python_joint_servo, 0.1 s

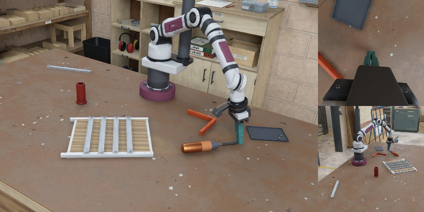R joints -61 57 74 3 55 -102, 196 478 30, -17 16 -97, 68 73 0, 2. Camera 1260 738 690, -77 -44 -46, -52 85 6
arm.servo_j([-1.073, 1.001, 1.284, 0.059, 0.965, -1.786])
arm.gripper.move(0.002)

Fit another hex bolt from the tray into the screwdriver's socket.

arm.servo_j([-1.073, 1.000, 1.285, 0.057, 0.962, -1.783])
arm.gripper.move(0.000)
